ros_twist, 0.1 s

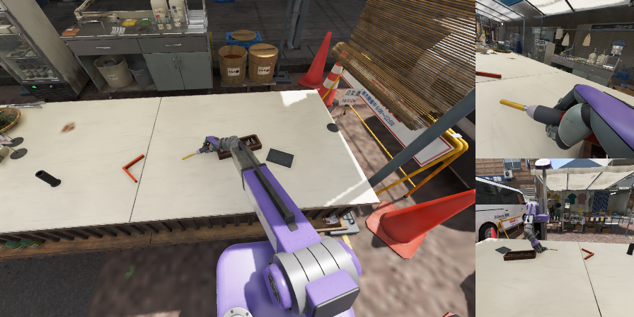R 713 294 817, -2 54 -84, 88 41 24, 8, tips 14 35 121, 21 61 122, 4 55 121, -12 55 120, -27 57 107. Base. Head -5 54. Camera 29 166 1653, 58 -5 -81, -9 -100 0

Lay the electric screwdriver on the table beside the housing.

twist: {linear: {x: 0.000, y: 0.006, z: -0.018}, angular: {x: 0.00, y: -0.01, z: -0.05}}
gripper: {position: 0.000}
thumb: {thumb_x: 0.000, thumb_y: 0.000, thumb_z: 0.000}
index: {index_x: 0.000, index_y: 0.000, index_z: 0.000}
middle: {middle_x: 0.000, middle_y: 0.000, middle_z: 0.000}
ring: {ring_x: 0.000, ring_y: 0.000, ring_z: 0.000}
little: {little_x: 0.000, little_y: 0.000, little_z: 0.000}
cmd_vel: {linear: {x: 0.000, y: 0.000}, angular: {z: 0.00}}
head: {pan: 0.00, tilt: 0.00}
